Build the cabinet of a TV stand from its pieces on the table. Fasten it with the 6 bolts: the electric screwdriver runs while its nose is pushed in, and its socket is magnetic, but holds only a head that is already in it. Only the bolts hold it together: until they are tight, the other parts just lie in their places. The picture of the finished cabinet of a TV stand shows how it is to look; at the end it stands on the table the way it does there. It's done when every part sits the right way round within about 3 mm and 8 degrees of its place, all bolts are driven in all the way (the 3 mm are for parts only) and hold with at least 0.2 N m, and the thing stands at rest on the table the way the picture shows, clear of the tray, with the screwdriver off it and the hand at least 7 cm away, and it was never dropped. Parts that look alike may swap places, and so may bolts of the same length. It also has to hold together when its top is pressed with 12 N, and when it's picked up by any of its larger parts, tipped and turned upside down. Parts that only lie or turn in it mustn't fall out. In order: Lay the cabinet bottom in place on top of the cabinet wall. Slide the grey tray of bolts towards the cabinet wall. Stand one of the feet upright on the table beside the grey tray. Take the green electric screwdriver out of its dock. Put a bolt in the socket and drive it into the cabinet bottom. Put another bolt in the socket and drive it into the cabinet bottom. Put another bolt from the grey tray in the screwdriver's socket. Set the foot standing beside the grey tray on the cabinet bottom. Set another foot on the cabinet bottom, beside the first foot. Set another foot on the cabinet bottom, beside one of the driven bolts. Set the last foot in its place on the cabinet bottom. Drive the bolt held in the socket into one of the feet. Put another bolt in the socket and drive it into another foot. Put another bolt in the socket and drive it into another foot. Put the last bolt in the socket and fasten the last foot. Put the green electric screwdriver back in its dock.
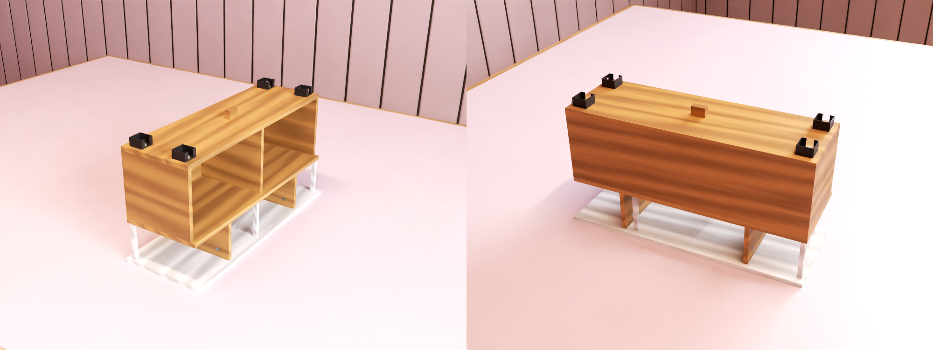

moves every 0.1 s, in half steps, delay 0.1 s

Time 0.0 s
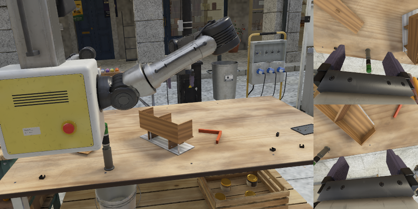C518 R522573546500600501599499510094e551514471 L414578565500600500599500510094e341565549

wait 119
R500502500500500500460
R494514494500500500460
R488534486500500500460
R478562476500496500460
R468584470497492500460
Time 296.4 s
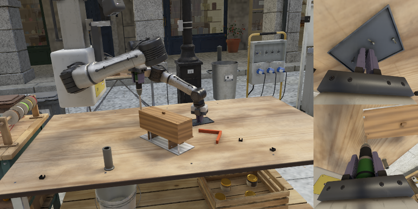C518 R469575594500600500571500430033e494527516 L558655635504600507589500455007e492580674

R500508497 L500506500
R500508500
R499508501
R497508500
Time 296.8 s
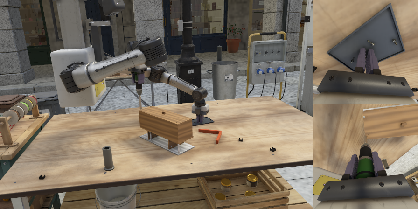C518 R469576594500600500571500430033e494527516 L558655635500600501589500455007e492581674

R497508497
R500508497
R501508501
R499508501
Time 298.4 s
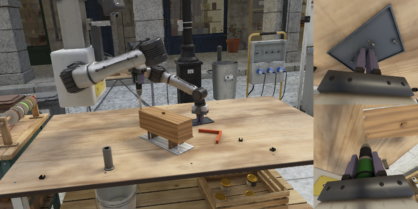C518 R469576594501600500571500430033e494528516 L558655635500600501589500455007e492581674

hold
hold
hold
hold
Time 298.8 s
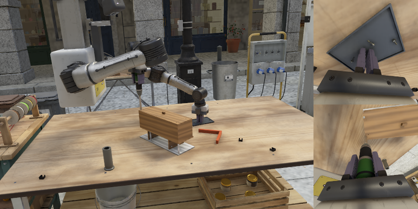C518 R469576594500600500571500430033e494528516 L558655635500600501589500455007e492581674

R497508500
hold
hold
hold
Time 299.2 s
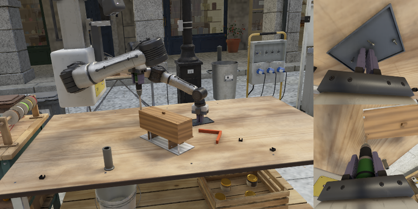C518 R469577594501600500571499430033e494528516 L558655635500600501589500455007e492581674

L497504500501500499493
hold
hold
hold
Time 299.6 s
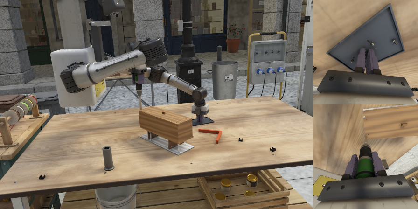C518 R469577594501600500572500430033e494528516 L558655635501600501589500455004e492581675

hold
hold
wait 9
R500504500 L500494500
R500500500 L499478499
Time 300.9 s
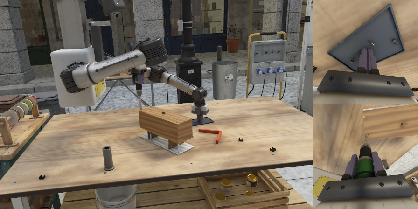C518 R469577594501600500571500430033e494528516 L558655635501600501589500455002e492581675

R500498500 L497454497499500501500
R500498500 L494440494494498503500
R506498497503500506500 L473440477476490510500
R511500491507500510500 L447448452457480519500e484494548
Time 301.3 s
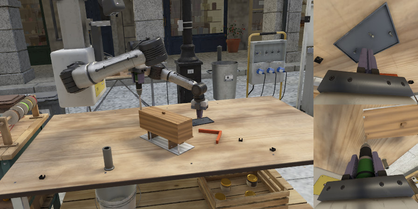C518 R469576594500600500571500430033e494527516 L557646634500600498590500456002e492577678

R521502484513500515500 L426460435440474525500
R529502475517500522500 L421470427431472526500
R538506469523502528500 L418476430427472524500
R539510468525502529500 L416478431425470520500
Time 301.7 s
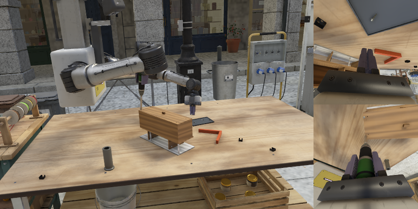C518 R475576590486599510570517431033e494534507 L542637620489589455596499473002e486580689

R533510474520500525500 L417476434424470516500e431570564
R525508480516500518500 L418474438422470512500
R515504487509500511500 L421472447424472507500
R507496496 L424474452429474504500
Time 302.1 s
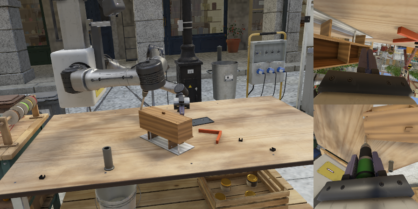C518 R481578585470592524565538434033e491547494 L526632606496552415600499495002e472594702

R503490497 L440480465445478500500
R501486499 L458484477460484498500
R504476496 L480490489479490499500
R507466498 L493498496492496500500
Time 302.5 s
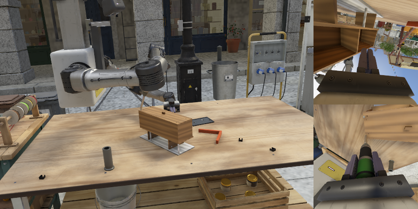C518 R482576584469592524565539435033e490547493 L514627599508519402600500508002e456609705

R524456504497504494500
R544454512491512489500
R571466527484520482500e509444545
R593484542478528476500
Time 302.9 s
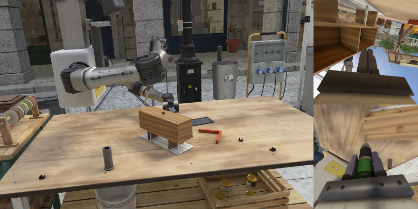C518 R488568586475595522563532430033e491541495 L514627599509518402600500510002e455611705

R603498551473532474500
R603504554471534475500
R584522545474528481500
R557542530483520486500
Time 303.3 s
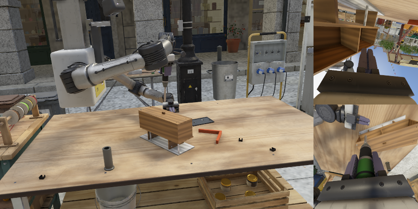C518 R508568596495600506549507413033e494531511 L514627599509518402600500509002e455611705

R529552514491510492500e508510530
R510548504
R501530499
R500512500
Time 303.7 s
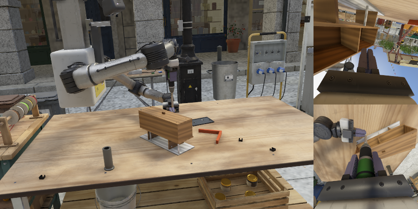C518 R514577599501600500543500410033e495532519 L514627599509518402600500509002e455611705

hold
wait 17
R500500500
R500504500
R500510500
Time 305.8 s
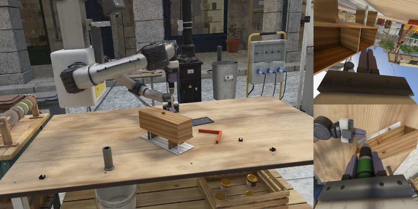C518 R514578599501600500543500410033e496533519 L514627599509518402600500509002e455611705

R500512500
R501512501 L500498500
R501510501
R500506500
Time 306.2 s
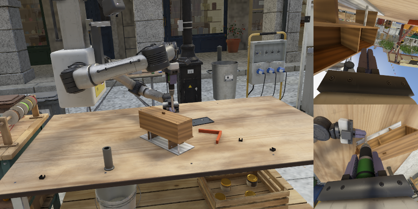C518 R514581599501600500543500410033e496535519 L514627599509518402600500509002e455611705

R500502500
R500502500
hold
hold
hold
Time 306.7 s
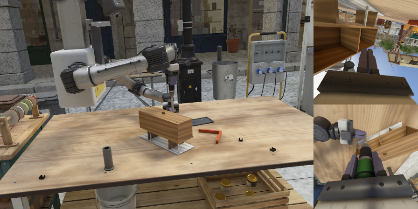C518 R514582599501600500543500410033e496536519 L514627599509518402600500509002e455611705

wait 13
R500502500500488500500
R500502500500472500500
R500502500500462500500
R500500500500460500500
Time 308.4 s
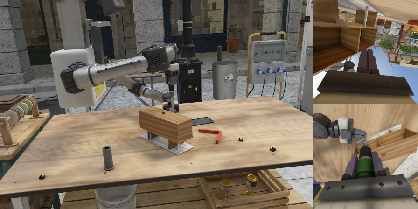C518 R514582599501600500551500414033e496536519 L514628599509518402600500509002e455611705

R500500500500462500500
R500500500500464500500
R500502500500474500500e500498503
hold
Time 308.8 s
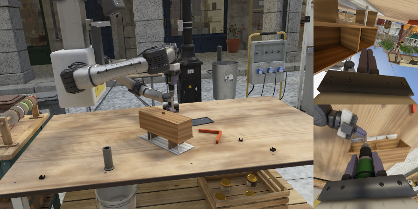C518 R514582599501600500573500432033e497538519 L514627599509518402600500509001e455611705

hold
hold
hold
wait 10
R501500501500492500500
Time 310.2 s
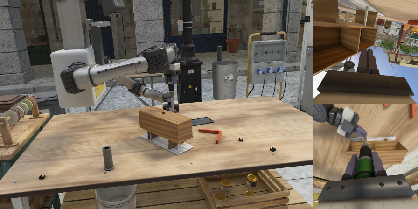C518 R514582599501600500576500435033e496537519 L514627599509518402600500509002e455611705

R500498500500476500500
R500498500500464500500
R500498500500462500500
R500498500499462501500 L500500500
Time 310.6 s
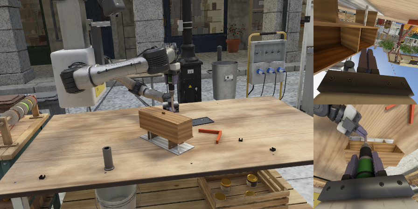C518 R514582599501600500585500447033e496537519 L514627599509518402600500509002e455611705

R500500500500462500500
R500500500500470500500
R500500500500484500500
hold
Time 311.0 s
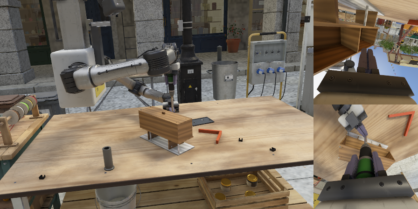C518 R514582600501600500595500470033e497539519 L514627599509518402600500509002e455611705

hold
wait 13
R501498501500494500500
R501498501500480500500
R500498500500468500500
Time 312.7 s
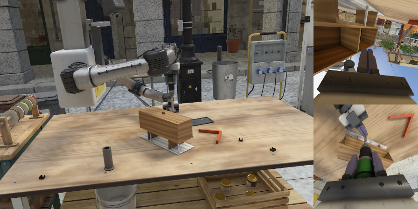C518 R514582600500600500596500473033e497539520 L514627599509518402600500509002e455611705

R500498500500462500500e500498500
R500498500500462500500
R500498500500462500500
R500498500500468500500
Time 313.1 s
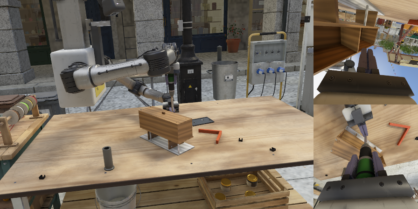C518 R514582600500600500600500498033e497539520 L514627599509518402600500509002e455611705

R500498500500482500500
hold
hold
hold
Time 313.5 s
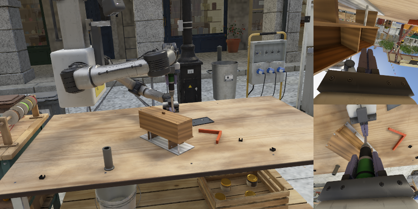C518 R513582600500600500599500513033e497540520 L514627599509518402600500509002e455611705

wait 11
R500498500500498500500
R500498500500486500500
R501498501500472500500
R501498501500464500500
R500498500500462500500
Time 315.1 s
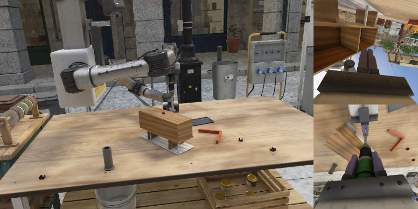C518 R513582600500600500597500523033e497540520 L514627599509518402600500509002e455611705

R500498500500462500500
R500498500500464500500e500496500
R500498500500474500500
hold
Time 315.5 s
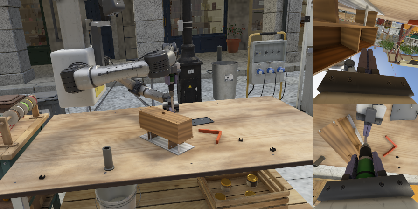C518 R513582600500600500588500548033e497541520 L514627599509518402600500509002e454611705

hold
hold
hold
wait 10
R500498500500492500500
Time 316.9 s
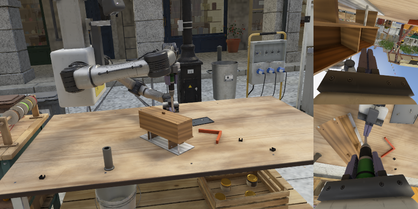C518 R513582600500600500585500552033e497541520 L514627599509518402600500509002e454610705

R500498500500478500500
R500498500500466500500
R500498500500462500500
R500498500500462500500
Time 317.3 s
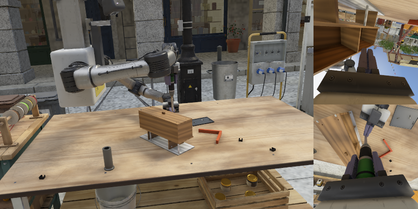C518 R513582600500600500577500564033e497541520 L514627599509518402600500509002e454610705

R500498500500462500500
R500498500500470500500
R500496500500484500500
hold
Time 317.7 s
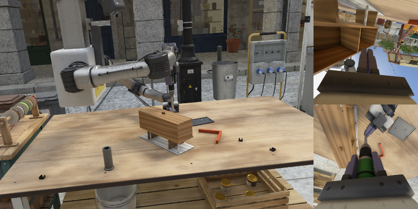C518 R513582600500600499558500581033e497543520 L514627599509518402600500509002e454610705

hold
hold
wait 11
R501498501500510500500
R501498501500524500500
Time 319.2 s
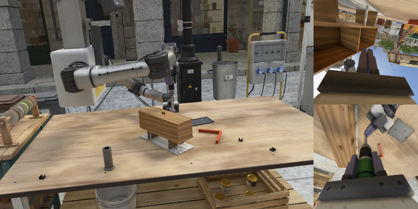C518 R513581600500600499557500582033e497542520 L514627599509518402600500509002e454610705

R500498500500534500500
R500498500500538500500e499490499
R501498499500538500500
R501498499500538500500
